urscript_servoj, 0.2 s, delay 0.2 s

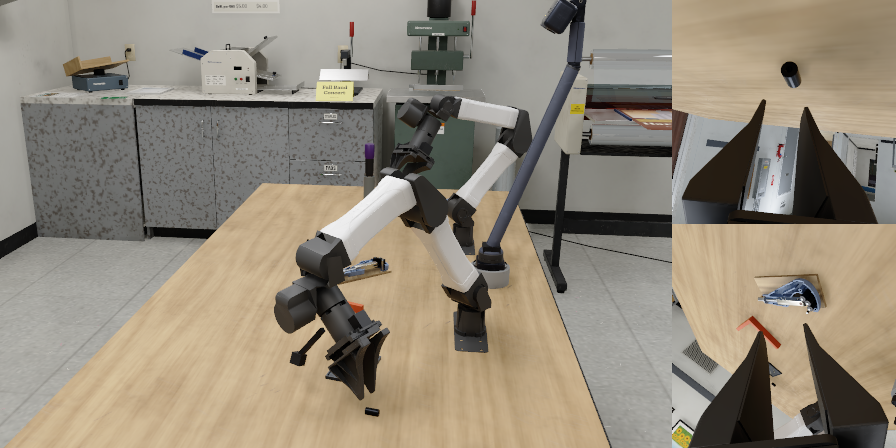R joints 21 -40 118 67 73 -96, 265 -212 213, 40 47 -79, -71 -38 -59, 30. L joints -48 36 79 74 134 103, 258 657 45, -60 38 -71, -53 -85 -1, 28. Camera 153 1757 693, 13 -95 -30, -99 -14 0
servoj([0.3670, -0.6992, 2.0636, 1.1726, 1.2681, -1.6735]) # right
rq_move(154) # right
servoj([-0.8458, 0.6318, 1.3730, 1.2909, 2.3447, 1.8008]) # left
rq_move(160) # left

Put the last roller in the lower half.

servoj([-0.8474, 0.6417, 1.4124, 1.2449, 2.3447, 1.7995]) # left
